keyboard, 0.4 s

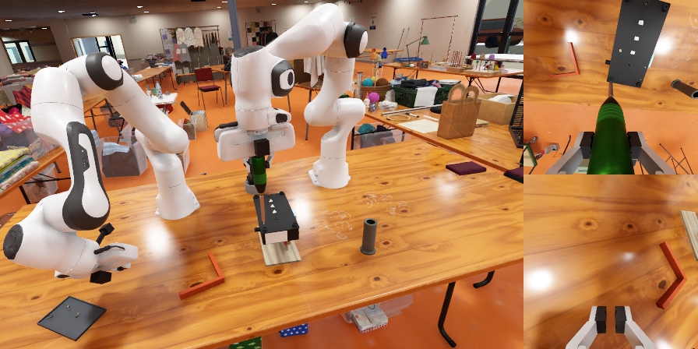R -439 560 632, 38 76 52, 92 -38 -10, 9. L -31 307 702, 1 100 0, 94 0 33, 35. Camera 651, -3 43 90, 100 7 0

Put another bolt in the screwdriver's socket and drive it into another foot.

R> a79 f19 s37 k16 q16 j4 L> x10
